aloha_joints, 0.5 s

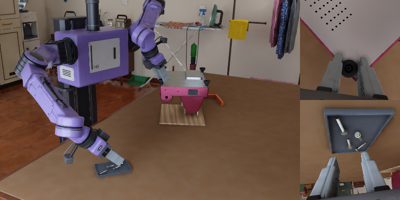R joints 99 54 50 52 8 -82 -77, 610 -398 47, 20 68 -71, -96 28 0, 38. L joints 137 -7 53 82 -17 -110 -6, 475 16 214, 12 48 -87, 96 -26 -1, 28. Torso joints 643. Base. Camera 1325 -1069 587, -61 72 -33, 76 65 1
[2.392, -0.124, 0.933, 1.427, -0.289, -1.922, -0.102, 0.30, 1.721, 0.942, 0.875, 0.915, 0.132, -1.426, -1.352, 0.41, 0.643, 0.000, 0.000, 0.000]

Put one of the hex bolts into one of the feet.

[2.389, -0.126, 0.932, 1.428, -0.292, -1.918, -0.103, 0.45, 1.722, 0.943, 0.875, 0.916, 0.131, -1.425, -1.353, 0.41, 0.643, 0.000, 0.000, 0.000]
